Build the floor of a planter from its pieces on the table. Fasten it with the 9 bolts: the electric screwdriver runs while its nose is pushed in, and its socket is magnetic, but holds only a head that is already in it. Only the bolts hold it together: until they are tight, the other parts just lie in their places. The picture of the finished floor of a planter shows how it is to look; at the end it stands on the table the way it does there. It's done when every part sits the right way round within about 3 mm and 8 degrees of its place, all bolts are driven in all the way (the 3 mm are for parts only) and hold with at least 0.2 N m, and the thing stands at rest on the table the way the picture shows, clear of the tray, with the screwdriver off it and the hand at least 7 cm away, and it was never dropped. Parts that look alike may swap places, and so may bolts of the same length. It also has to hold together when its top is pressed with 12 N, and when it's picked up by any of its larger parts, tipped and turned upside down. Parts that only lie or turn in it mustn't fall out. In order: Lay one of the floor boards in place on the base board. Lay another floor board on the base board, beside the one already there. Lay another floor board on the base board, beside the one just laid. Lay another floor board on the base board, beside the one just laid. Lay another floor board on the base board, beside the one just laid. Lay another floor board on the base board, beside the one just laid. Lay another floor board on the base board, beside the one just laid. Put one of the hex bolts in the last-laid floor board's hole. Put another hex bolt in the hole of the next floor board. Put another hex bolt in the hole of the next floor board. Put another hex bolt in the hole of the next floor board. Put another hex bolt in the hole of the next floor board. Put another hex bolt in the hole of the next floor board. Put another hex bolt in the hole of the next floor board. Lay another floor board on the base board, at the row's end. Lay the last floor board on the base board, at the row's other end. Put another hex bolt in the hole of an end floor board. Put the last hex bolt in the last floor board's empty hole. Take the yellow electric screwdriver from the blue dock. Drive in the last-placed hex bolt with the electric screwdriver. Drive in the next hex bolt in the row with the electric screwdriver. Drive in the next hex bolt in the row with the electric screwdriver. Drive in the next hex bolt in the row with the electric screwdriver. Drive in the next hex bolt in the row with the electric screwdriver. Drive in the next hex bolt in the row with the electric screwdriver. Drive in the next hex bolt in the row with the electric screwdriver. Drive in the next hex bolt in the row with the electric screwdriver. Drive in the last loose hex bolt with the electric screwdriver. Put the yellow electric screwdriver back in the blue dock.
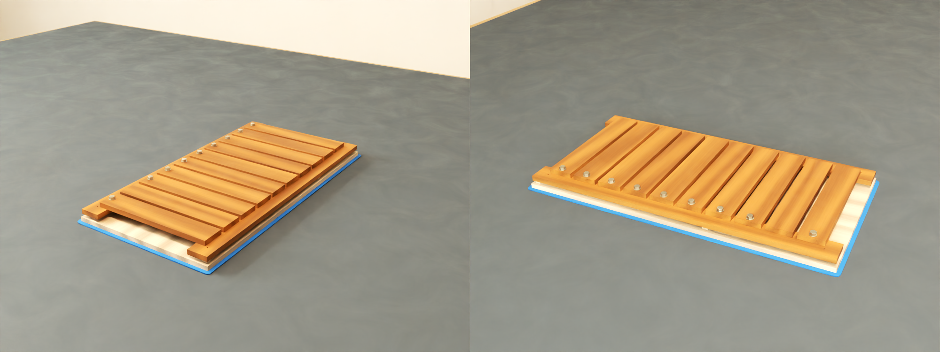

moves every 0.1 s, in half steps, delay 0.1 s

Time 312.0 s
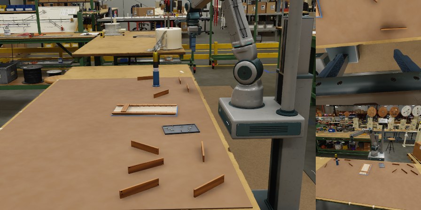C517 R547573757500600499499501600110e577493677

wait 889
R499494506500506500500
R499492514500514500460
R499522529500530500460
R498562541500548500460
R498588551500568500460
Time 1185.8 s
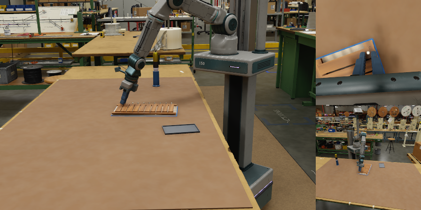C517 R452632702465593510533502594012e518502699

hold
hold
hold
hold
hold
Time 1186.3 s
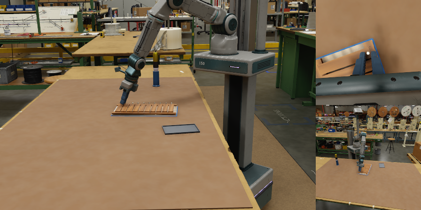C517 R452632702465593510533502594012e518502699

hold
hold
hold
hold
hold
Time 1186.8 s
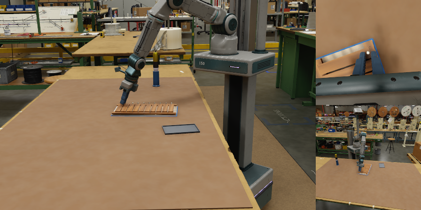C517 R452632702465593510533502594012e518502699

hold
hold
hold
hold
hold
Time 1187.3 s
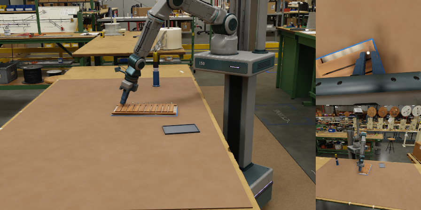C517 R452632702465593510533502594012e518502699

hold
hold
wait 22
R500496500
R500480500
R503458505
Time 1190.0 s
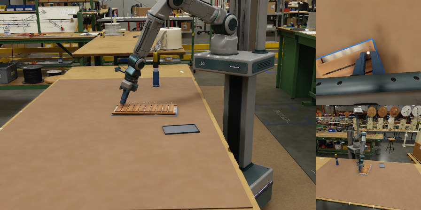C517 R452632702465593510533502594012e518502699

R509438523500504498500
R515428543501508496540
R522430563501510494540
R529438575502512492540
R533444586502514490500
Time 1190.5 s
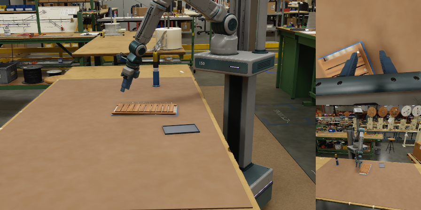C517 R456615712468594513538501592057e522488706

R532446588500514490500e511442573
R534448588500514490500
R535450586500514490500
R536452583498512489500
R537454585498512491500
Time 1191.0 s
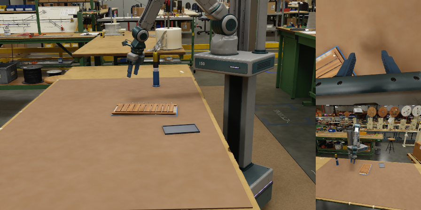C517 R465601735478596516549497587056e526473723

R536456589498512491500
R536458589496512491500
R536460591496512491500
R535462595496510491500
R535464595494510492500
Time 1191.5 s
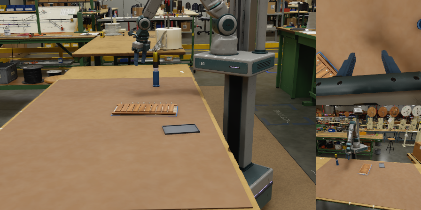C517 R474590758487598515557495582056e532462742

R537464595494510492500
R537468593494510492500
R537470593494508492500e532484563
R535470593493508494500
R535468595493508496500
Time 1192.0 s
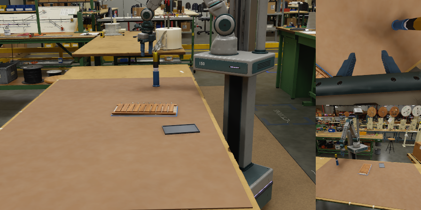C517 R483581783494599510564496577056e540457759

R533468592493508496500
R533470592493508496500
R534478590493508496500
R533484584493506496500
R528490571494504499500
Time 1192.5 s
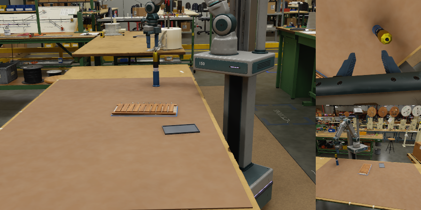C517 R491575805498600504569499573056e548455771

R522494555496504499500
R514496534
R508498518498502500500
R502498509
hold
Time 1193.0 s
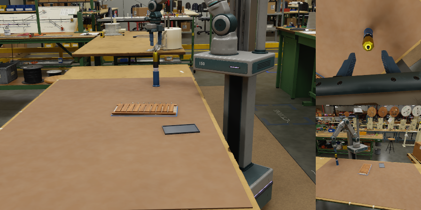C517 R497573818499600500571501571056e549456778

R500500502
hold
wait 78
R500506500500498500500
R500524500500492500500
R498544500500488500500
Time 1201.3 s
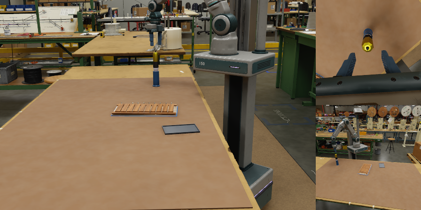C517 R496574819499600500570501572056e549456778

R498562500500488500500
R496570499500492500500
R498574500
R498572500
R500564500
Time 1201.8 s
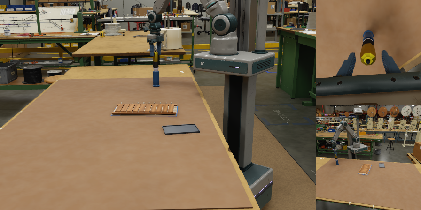C517 R496591819499600500565501576056e541463784

R500550498
R500532498
R500518498
R500508500
hold
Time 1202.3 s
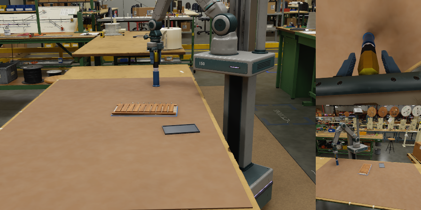C517 R496601818499600500565501576056e535469788

R500500500
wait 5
R500500500500500500460
R500500500500500500460
R500500500500500500460
R500500500500500500490
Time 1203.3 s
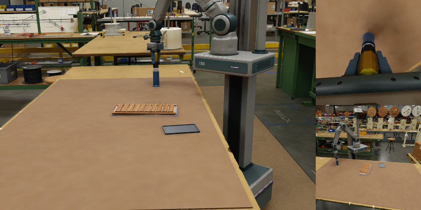C517 R496601819499600500565501576033e535469788

R500500500500500500490
R500500500500500500490
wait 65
R500492498e509496504
R500474498
R500450498
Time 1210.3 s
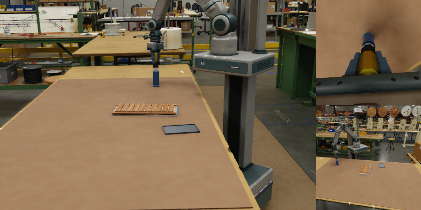C517 R496600818499600500565501576033e536469788

R499426498
R498414500
R500408500
R499412496500498500500
R494420484500494500500
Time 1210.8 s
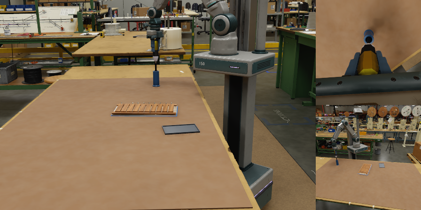C517 R496580818499600500565501576033e545460782

R484442463500486500500
R470476435500474500500
R461502413500464500500
R457510405500456500500
R457510403500452500500
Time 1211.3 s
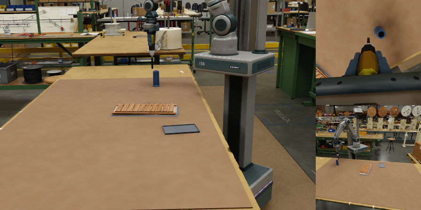C517 R489572803499600500547501588033e549455774

R459508404500448500500
R459508404498444500500
R461504404498440500500
R461504406500436500500e478510489
R459508406500436500500
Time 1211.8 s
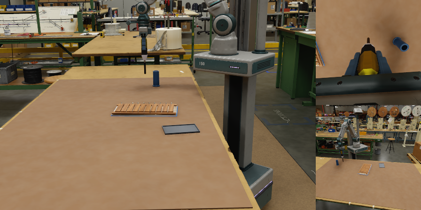C517 R479574778500600499497501600033e544456768

R459512406500434500500
R459512404500434502500
R459510404500434502500
R461508404500434500500
R459506404500434500500
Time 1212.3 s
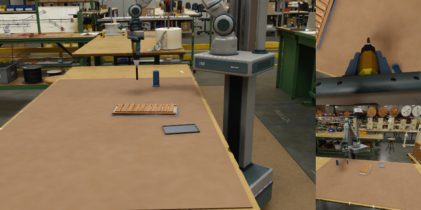C517 R469577755500600499446500584033e535461763

R459504406500436500500
R459504406500440500500
R459506406498444501500
R461506406498446501500
R461504406500452500500e457542473
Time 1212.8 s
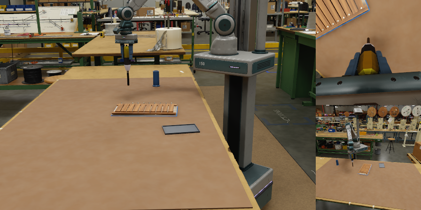C517 R457580727500600499407501537033e524469757

R463506407500460500500
R464510411500472502500
R471516425500482502500
R478524447500490500500
R486530472
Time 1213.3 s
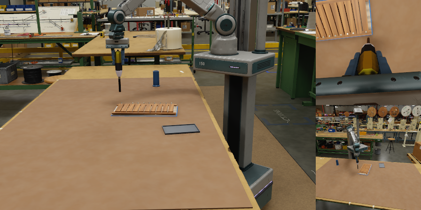C517 R449583705501600500400501509033e514480747

R494524490
R499514498500500502500
hold
R501502502
hold
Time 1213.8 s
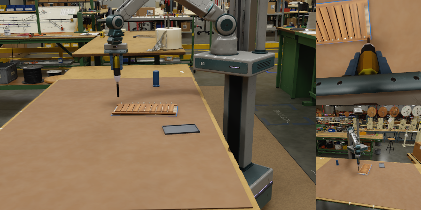C517 R447588703500600500400500508033e511485745

hold
hold
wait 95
R504502499
R515512495
R521522497
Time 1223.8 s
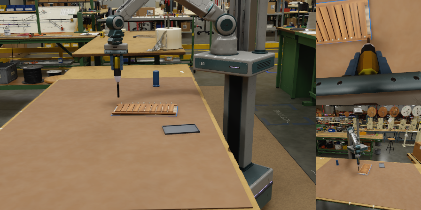C517 R448589703500600500400500508033e511485745

R517524498
R508522500
R502518499
R500512498
R500506498
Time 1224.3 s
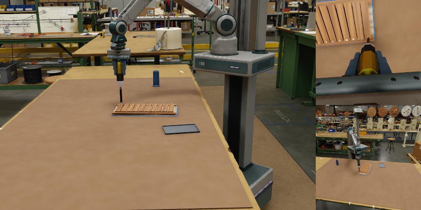C517 R451595702500600500400500508033e510486744

R502508500
hold
R502508499
R500510498
hold
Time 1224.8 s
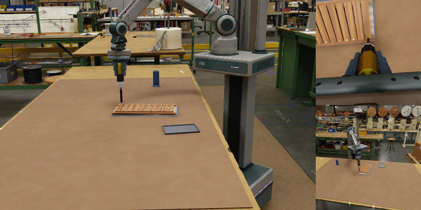C517 R451596702501600500400501508033e510487743

R498508501
hold
R500506500
hold
hold
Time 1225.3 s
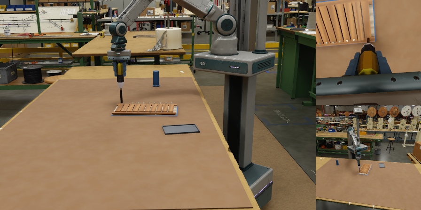C517 R451597702501600500400501508033e509487743

hold
hold
hold
hold
R498508501
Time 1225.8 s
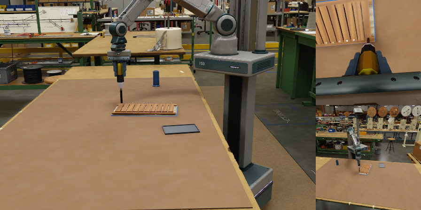C517 R451597702501600500400501508033e509487743

hold
hold
hold
R500506500
hold
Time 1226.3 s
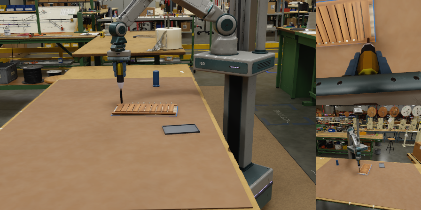C517 R451597702501600499400501508033e509487743

hold
R500506502
hold
hold
hold
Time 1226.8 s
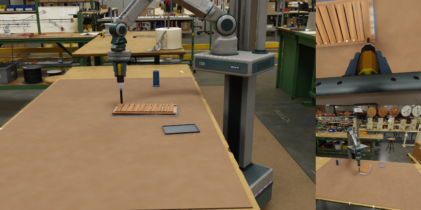C517 R451597702501600499400501508033e509487743

hold
R500506502
hold
R500506500
hold
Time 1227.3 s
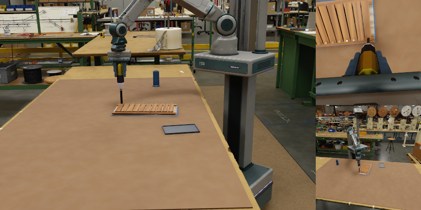C517 R451597702501600499400501508033e509487743

hold
R500506502
R500508502500500500500
hold
hold
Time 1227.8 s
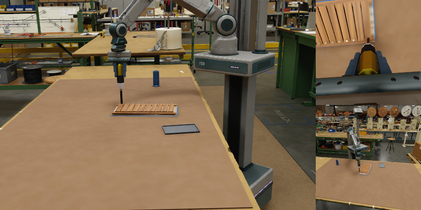C517 R451598702501600499400501508033e509487743

hold
hold
hold
hold
hold
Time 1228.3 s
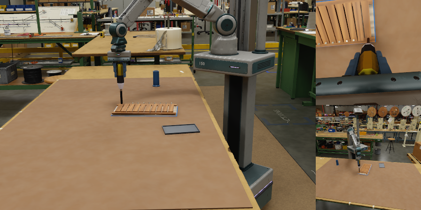C517 R451598702501600499400501508033e509487743

hold
hold
R500506500
hold
hold
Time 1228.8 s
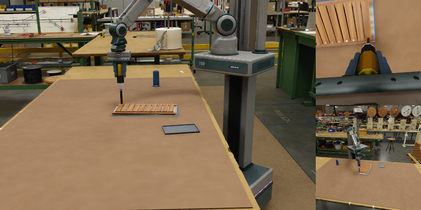C517 R451598702501600500400501508033e509487743

R500506500
hold
hold
hold
hold
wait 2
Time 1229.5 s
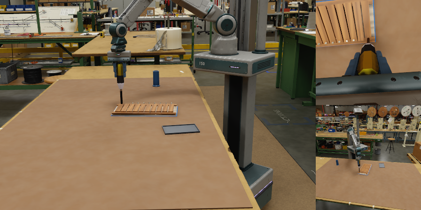C517 R451598702501600500400501508033e509488743

hold
hold
hold
hold
hold
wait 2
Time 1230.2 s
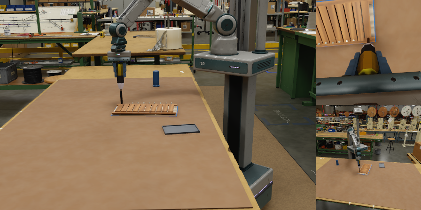C517 R451598702501600500400501508033e509488743

hold
hold
hold
hold
hold
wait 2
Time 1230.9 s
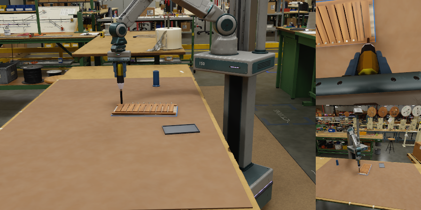C517 R451598702501600500400501508033e509488743

hold
hold
hold
hold
hold
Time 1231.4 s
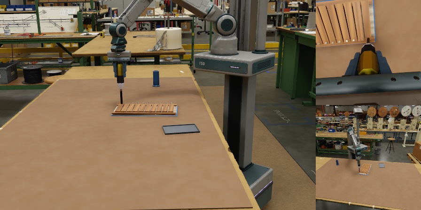C517 R451598702501600500400501508033e509488743

hold
hold
hold
hold
hold
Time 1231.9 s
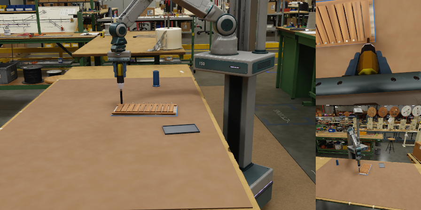C517 R451598702501600500400501508033e509488743

hold
hold
hold
hold
hold
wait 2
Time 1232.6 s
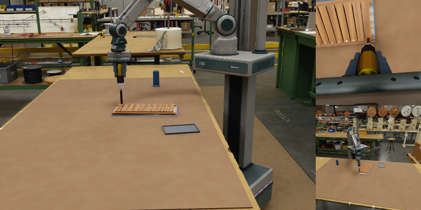C517 R451598702501600500400501508033e509488743

hold
hold
hold
hold
hold
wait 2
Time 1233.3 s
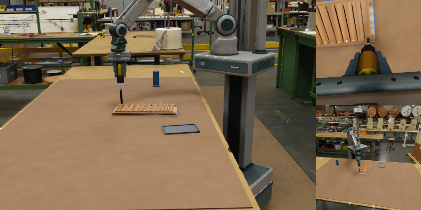C517 R451598702501600500400501508033e509488743

hold
hold
hold
hold
hold
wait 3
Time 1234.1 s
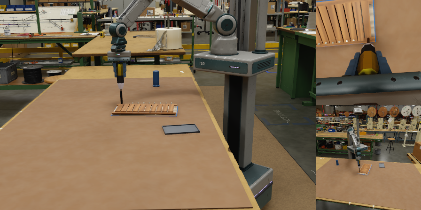C517 R451598702501600500400501508033e509488743

hold
hold
hold
hold
hold
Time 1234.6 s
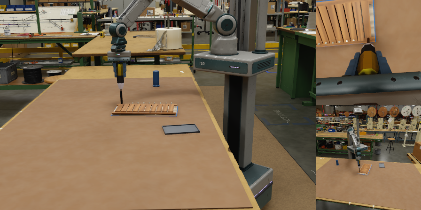C517 R451598702501600500400501508033e509488743

hold
hold
hold
hold
hold
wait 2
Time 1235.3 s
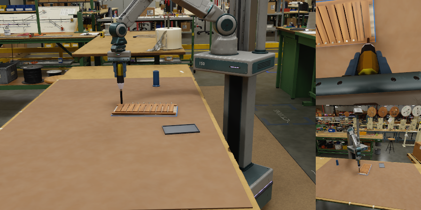C517 R451598702501600500400501508033e509488743

hold
hold
hold
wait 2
R500504500
R500496500
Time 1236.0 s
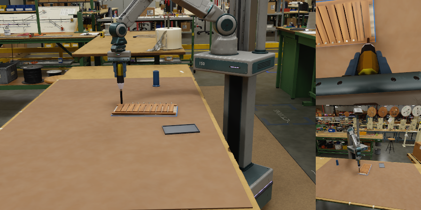C517 R451598702501600500400501508033e509488743

R500486500
R502478500
R509468498
R528478496
R544492496
